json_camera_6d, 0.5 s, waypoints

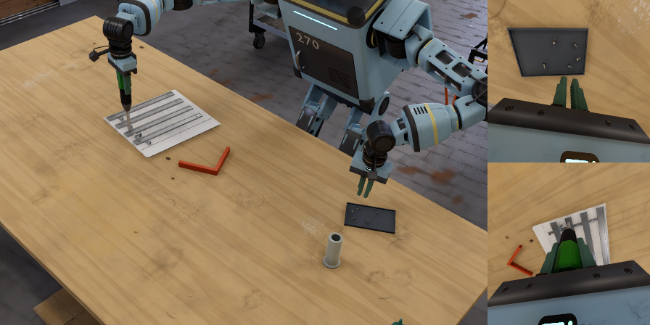R -385 -242 1966, -3 77 64, -59 -53 61, 33. L 357 88 1811, -10 77 64, -90 -35 27, 9. Base. Camera 2036, 3 -77 -64
{"right": {"position": [-0.385, -0.242, 1.966], "rotation": [-0.807, 0.357, -0.470, -0.589, -0.526, 0.613], "gripper": 0.033}, "left": {"position": [0.357, 0.088, 1.811], "rotation": [-0.429, 0.542, -0.723, -0.897, -0.348, 0.272], "gripper": 0.009}, "base": [0.000, 0.000, 0.000]}

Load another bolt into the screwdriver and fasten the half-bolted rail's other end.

{"right": {"position": [-0.385, -0.244, 1.965], "rotation": [-0.807, 0.357, -0.470, -0.589, -0.526, 0.613], "gripper": 0.000}, "left": {"position": [0.405, 0.121, 1.811], "rotation": [-0.251, 0.618, -0.745, -0.968, -0.181, 0.175], "gripper": 0.010}, "base": [0.000, 0.000, 0.000]}
